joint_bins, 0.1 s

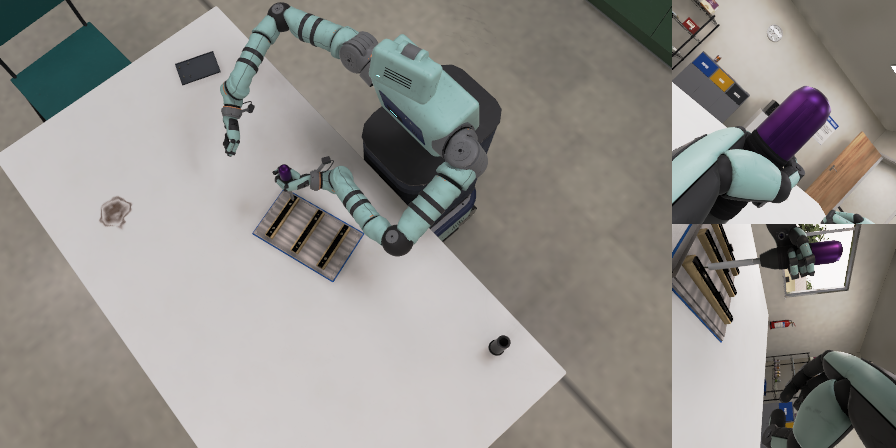R joints 32 84 -24 104 129 -24 -76, 585 -325 152, 69 8 -72, 28 89 37, 3, tips 14 28 91, 15 50 91, 5 37 62. L joints 83 28 -86 106 124 74 -4, 517 -152 201, 26 -96 10, -96 -27 -8, 0, tips 29 -51 88, 16 -29 66, 4 -26 64. Torso joints 166. Base. Camera 830 636 1909, -19 -29 -94, -76 64 -5

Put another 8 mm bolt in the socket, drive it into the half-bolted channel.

128 128 128 128 128 128 128 10 128 128 128 128 128 128 128 128 128 127 127 128 127 127 127 129 0 128 128 128 128 128 128 128 128 128 128 128 128 128
